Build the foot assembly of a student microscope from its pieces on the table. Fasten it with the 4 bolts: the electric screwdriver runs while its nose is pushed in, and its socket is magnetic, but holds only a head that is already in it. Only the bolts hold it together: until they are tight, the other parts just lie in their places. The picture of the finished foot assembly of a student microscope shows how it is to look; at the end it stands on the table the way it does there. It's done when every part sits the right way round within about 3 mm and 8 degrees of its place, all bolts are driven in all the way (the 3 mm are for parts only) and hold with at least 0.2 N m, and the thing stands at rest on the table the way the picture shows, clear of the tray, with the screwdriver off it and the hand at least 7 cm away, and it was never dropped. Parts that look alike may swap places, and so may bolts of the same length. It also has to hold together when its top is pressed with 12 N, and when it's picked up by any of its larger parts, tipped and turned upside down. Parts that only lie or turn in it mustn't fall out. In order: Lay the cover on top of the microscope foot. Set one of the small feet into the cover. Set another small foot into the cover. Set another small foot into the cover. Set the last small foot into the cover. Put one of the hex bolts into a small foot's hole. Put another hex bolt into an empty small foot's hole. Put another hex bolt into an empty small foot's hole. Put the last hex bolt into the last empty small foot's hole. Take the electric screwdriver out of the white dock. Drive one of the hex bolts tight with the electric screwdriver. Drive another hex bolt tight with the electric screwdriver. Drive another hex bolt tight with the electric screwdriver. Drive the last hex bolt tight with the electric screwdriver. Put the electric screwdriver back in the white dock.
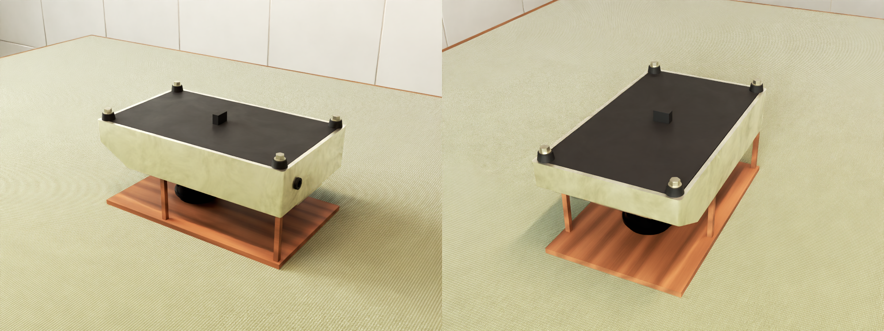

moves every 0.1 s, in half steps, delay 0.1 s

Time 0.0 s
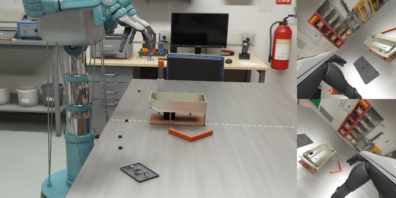C516 R486561637500600500600500491096t515488623i521606624m504606625e390516628 L492566743500600500400500509096t515512623i521394624m504394625e438554802

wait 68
B500502506
B501507520
B502513537
B502517551
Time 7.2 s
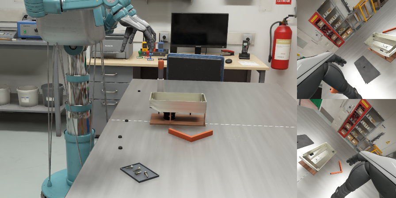C516 R489561639500600500600500494096t515488623i521606624m504606625e393516629 L492566746500600500400500506096t515512623i521394624m504394625e437554803

B501520559
B501520559
B502517551
B502512537
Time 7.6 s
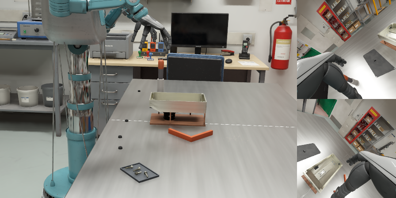C516 R509561664500600500599500511096t515488623i521606624m504606625e416516637 L494567769500600500401500489096t515512623i521394624m504394625e430554816

B501506519
hold
hold
hold
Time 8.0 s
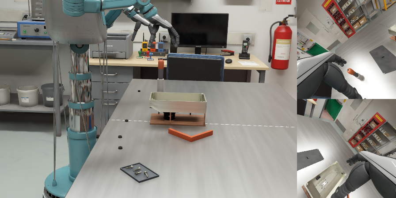C516 R516561675500600500598500518096t515488623i521606624m504606625e425516641 L493567779500600500402500482096t515512623i521394624m504394625e426554821

hold
hold
hold
hold
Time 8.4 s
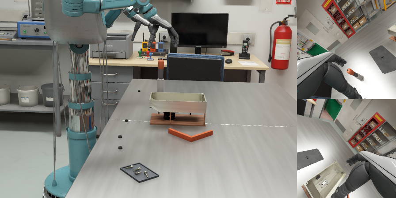C516 R515561674500600500598500517096t515488623i521606624m504606625e425516641 L493567778500600500402500483096t515512623i521394624m504394625e426554821

hold
hold
hold
hold
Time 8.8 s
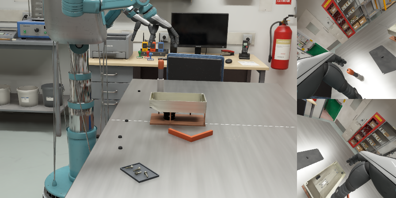C516 R515561674500600500598500517096t515488623i521606624m504606625e425516641 L493566778500600500402500483096t515512623i521394624m504394625e426554821

R500506500e500510503 L500506500e513504513
R500518500e499528506 L500518500e519514521
R500534500e498544507 L501534502e515530516
R500544500e499556506 L500546500e506544505
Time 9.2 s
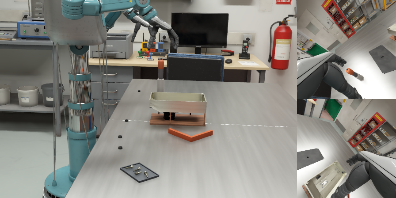C516 R515564674500600500598500518096t515488623i521606624m504606625e424519642 L493569778500600500402500483096t515512623i521394624m504394625e428555823

R500554500e500566507 L499554498e504558499
R500562500e500574507 L500562500e504566499
R500568500e501580504 L501568502e506576498
R500570500e501584502 L500572500e508586497
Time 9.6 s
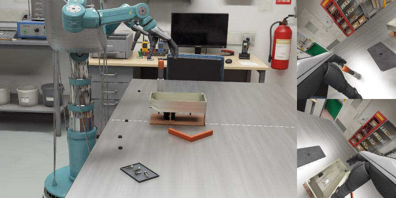C516 R515576674500600500598500518096t515488623i521606624m504606625e424532644 L493581778500600500402500482096t515512623i521394624m504394625e428565824

R500570500e503584498 L500570500e514594495
R500568500e505584494 L498566501e518598494
R500560500e504580489 L498558501e522600493
R499548498e505574486 L498550501e526598491
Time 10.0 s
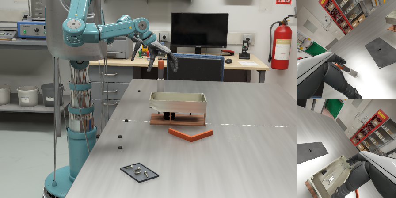C516 R515590674500600500598500518096t515488623i521606624m504606625e423546647 L493595778499600500402500482096t515512623i521394624m504394625e427576825

R499536498e505562484 L500538500e526588488
R500524500e507548482 L500524500e526574488
Re506532485 Le522556489
Le517536492
